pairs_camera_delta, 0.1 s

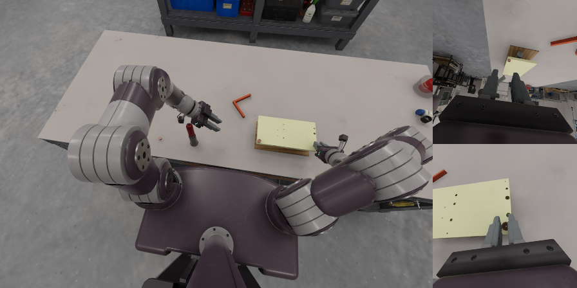R 507 4 881, 5 -38 92, 100 6 -2, 17. L 4 -83 781, 70 38 60, 16 -91 40, 30. Base. Camera 943, 0 -40 -92

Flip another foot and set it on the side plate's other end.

R: position x=+0 y=+2 z=+3 rotation rx=-0.1 ry=+0.3 rz=+0.0 grip=-17 | L: position x=+0 y=+0 z=+0 rotation rx=+0.0 ry=+0.1 rz=+0.0
